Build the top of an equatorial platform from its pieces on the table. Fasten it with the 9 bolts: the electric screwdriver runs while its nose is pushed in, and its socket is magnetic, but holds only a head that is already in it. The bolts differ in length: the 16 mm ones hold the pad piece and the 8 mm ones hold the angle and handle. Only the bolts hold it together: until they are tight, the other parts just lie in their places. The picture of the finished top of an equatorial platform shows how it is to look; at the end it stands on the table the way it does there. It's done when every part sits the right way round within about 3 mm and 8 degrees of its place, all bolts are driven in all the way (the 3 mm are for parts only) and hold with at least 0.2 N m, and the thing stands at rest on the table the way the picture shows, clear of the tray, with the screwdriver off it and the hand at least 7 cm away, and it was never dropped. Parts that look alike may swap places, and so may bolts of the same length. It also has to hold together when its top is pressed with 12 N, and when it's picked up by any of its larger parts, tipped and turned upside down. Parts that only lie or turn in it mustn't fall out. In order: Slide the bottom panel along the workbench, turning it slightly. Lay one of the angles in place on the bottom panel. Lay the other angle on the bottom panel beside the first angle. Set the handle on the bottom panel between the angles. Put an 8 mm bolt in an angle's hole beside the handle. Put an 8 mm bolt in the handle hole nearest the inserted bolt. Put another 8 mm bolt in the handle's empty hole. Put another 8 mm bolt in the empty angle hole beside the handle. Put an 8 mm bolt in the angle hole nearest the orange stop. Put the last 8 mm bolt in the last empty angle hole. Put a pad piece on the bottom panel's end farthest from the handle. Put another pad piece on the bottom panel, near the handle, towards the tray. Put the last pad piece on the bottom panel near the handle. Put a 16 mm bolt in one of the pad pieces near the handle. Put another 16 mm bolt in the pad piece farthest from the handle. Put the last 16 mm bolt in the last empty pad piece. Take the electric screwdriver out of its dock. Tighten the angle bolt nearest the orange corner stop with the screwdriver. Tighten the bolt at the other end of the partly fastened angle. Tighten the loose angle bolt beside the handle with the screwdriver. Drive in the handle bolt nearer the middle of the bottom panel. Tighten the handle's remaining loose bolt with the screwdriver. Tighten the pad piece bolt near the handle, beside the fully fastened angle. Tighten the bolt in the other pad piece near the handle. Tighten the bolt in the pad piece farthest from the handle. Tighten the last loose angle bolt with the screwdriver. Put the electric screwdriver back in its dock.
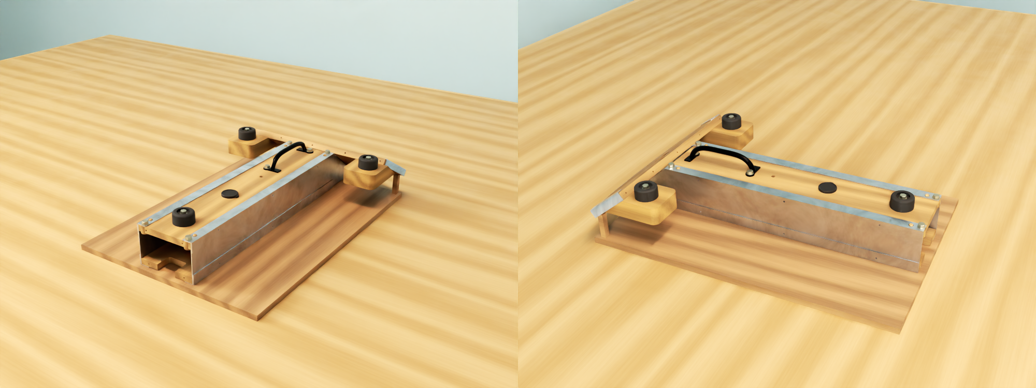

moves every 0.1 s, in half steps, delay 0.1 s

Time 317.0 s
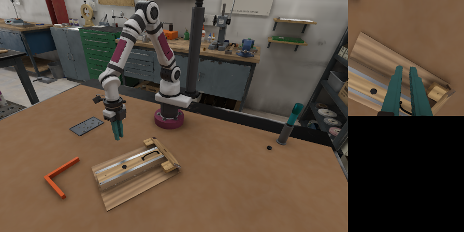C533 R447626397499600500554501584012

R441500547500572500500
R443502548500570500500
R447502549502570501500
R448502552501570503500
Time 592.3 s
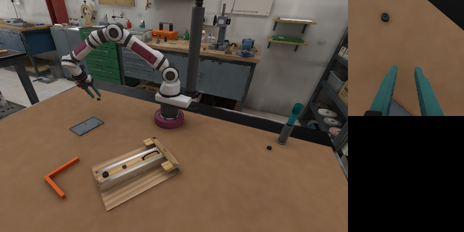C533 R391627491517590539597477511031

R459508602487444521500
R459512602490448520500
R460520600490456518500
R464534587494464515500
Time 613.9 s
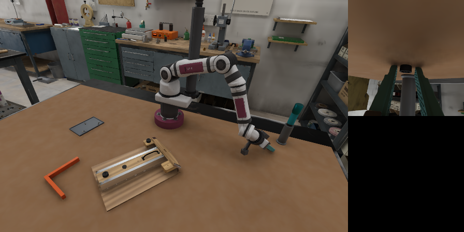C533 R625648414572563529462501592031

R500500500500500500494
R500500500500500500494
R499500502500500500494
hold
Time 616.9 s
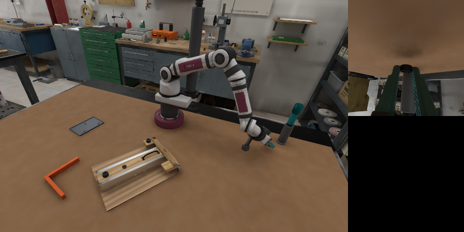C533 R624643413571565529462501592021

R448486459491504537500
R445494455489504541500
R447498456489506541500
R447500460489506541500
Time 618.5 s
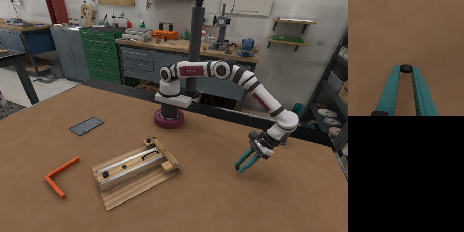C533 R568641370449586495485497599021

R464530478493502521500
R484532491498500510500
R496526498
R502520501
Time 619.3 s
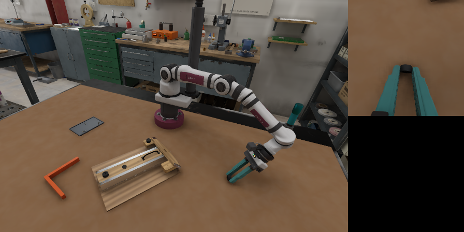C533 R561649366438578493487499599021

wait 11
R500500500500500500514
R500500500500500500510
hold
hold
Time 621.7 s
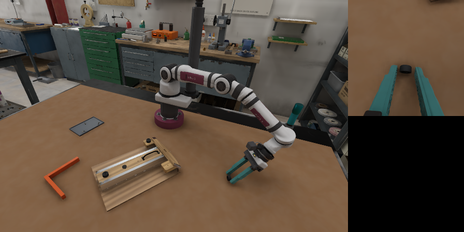C533 R561649367438578493487499599031

hold
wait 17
R500498500
R500492500499500497500
R500486500501500492500
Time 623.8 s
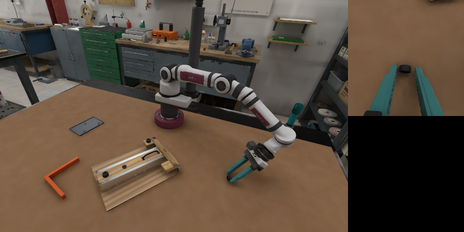C533 R562648367438578493487499599031

R501484498502500479500
R501484498503500467500
R498482499506500455500
R499482502507500447500
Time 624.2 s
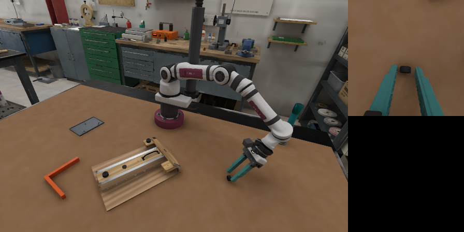C533 R562646367446584493486499599031

R498480499507500442500
R496482498508500440500
R494490498509500443500
R496500500506500448500
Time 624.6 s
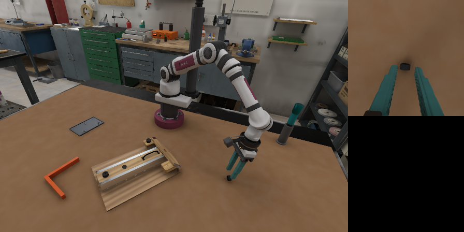C533 R561642367486599498486500599031

R496508500507500453500
R497512501507502457500
R498514499506502459500
R499514497505500463500
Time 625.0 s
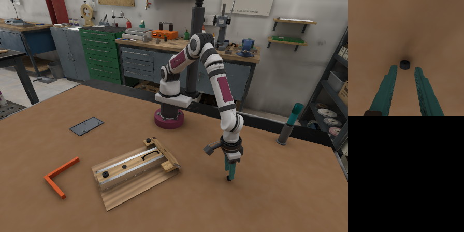C533 R561643367520598503486500599031

R499516497503500467500
R501516498503500473500
R501516498
R500514500
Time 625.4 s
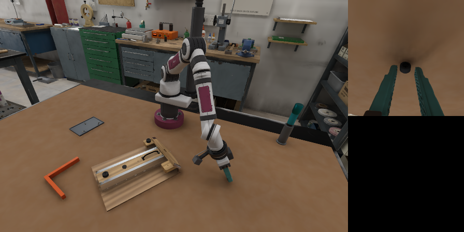C533 R561645367543590506487500599031

hold
hold
hold
hold
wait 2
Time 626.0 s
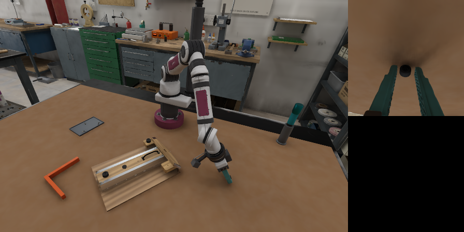C533 R561647367545589506487500599031

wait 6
R500502500
R501506498
R501508498
R500508500
R500506500
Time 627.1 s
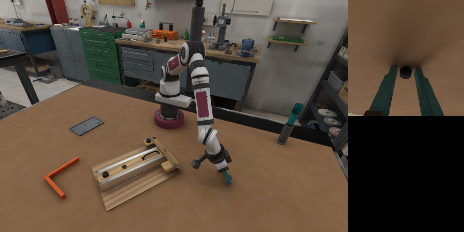C533 R561648366545589506487500599031

hold
hold
R500500500500500500494
hold
hold
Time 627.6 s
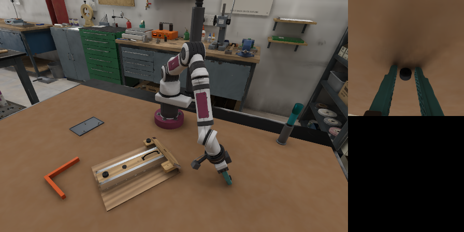C533 R561649366545589506487500599031

hold
R500500500500500500494
hold
R500500500500500500494
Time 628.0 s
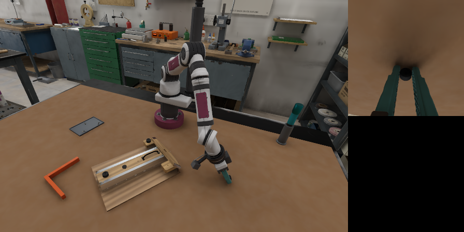C533 R561649366545589506487500599021

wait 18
R500498500
R500490500
R500480500
R500462500498500504500
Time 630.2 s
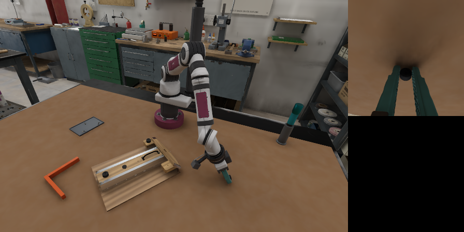C533 R561648366545589506487500599021

R497444503499500513500
R492434503498500525500
R484436502498500536500
R462450502496500546500
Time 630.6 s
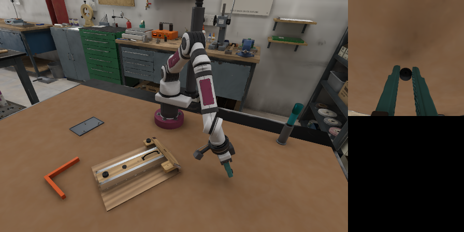C533 R560638367537593504487501599021

R438466502495500552500
R422482506493500558500
R412490509493500562500
R403494509493500569500
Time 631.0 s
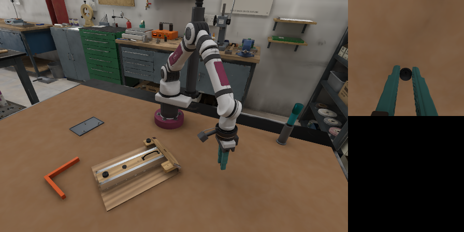C533 R549631367503600501487500599021

R398494509492500570500
R397494509492500575500
R396494511492502577500
R393496512490502576500
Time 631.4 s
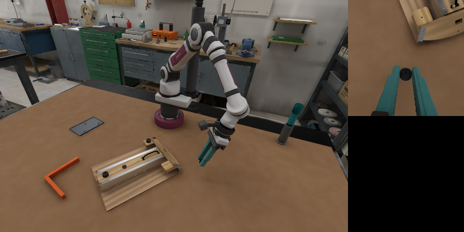C533 R528630369457590495487499599021

R391498513491500574500
R398500509492500566500
R411504506494500556500
R439516505495500537500
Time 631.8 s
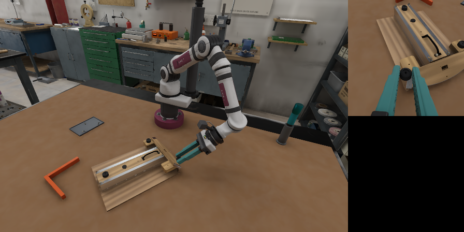C533 R508629371423563491488499599021

R471530503498500521500
R492532503
R501524503
R502516501
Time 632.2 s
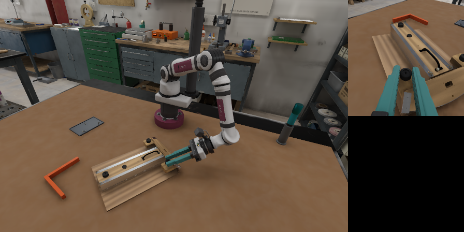C533 R498634372410543490489499599021

R502512501
hold
R500502500
hold
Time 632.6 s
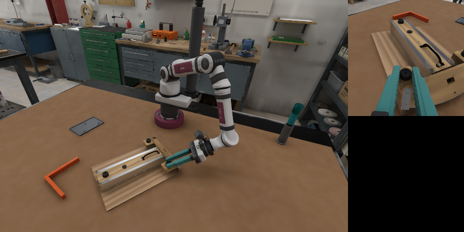C533 R498636372410543490488499599021

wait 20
R500502500
R500504500
hold
hold
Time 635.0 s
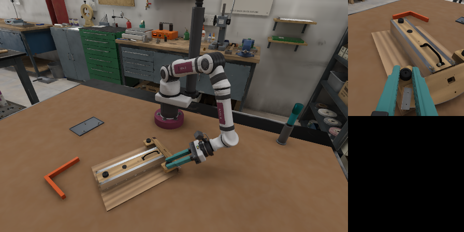C533 R498637372410543490489499599021

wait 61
R500500500500500500514
R500500500500500500508
hold
hold
hold
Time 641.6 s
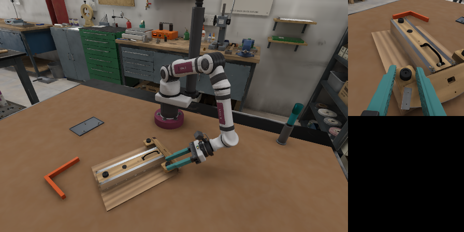C533 R498637372410543490488499599035

hold
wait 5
R500494500
R500484500500500500494
R493468501498502499500
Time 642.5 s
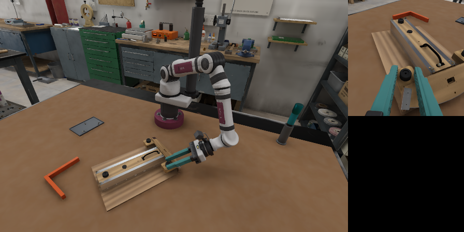C533 R498636372410543490488499599029

R484456502496506498500
R454462507493518495494
R419480512487530490500
R402494515479544487495
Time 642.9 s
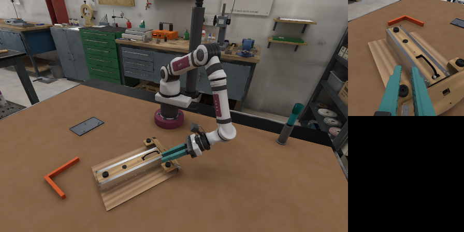C533 R492629373411546496497503600017

R405500514476556485500
R413500516473562487500
R419498516470564488500
R420496521469564491500
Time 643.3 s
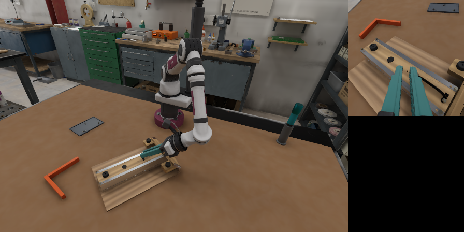C533 R475629375418555517531516594012

R416498525470564494500
R414498529470564494500
R417498532471564497500
R420500536470564498500
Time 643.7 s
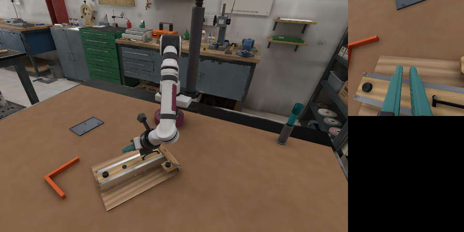C533 R459629380435566539570531565012

R421502538471564501500
R426500543473564502500
R431496545472564504500
R434496548472564504500
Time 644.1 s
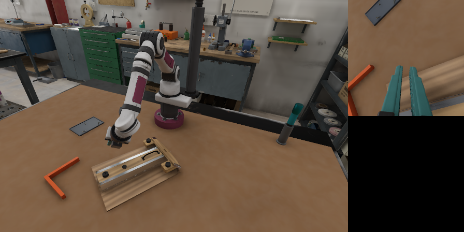C533 R441629388460577550591539513012

R436496554474566504500
R439496557475566507500
R441496558477566508500
R442500556479564509500
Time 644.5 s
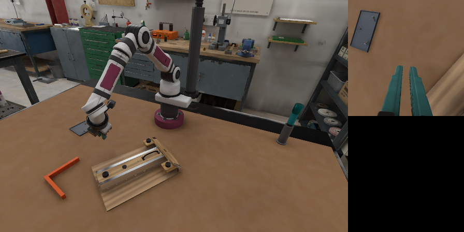C533 R429628397478584549586540469012

R440502555478566510500
R442504556480566511500
R444504557480566511500
R446500557480564511500
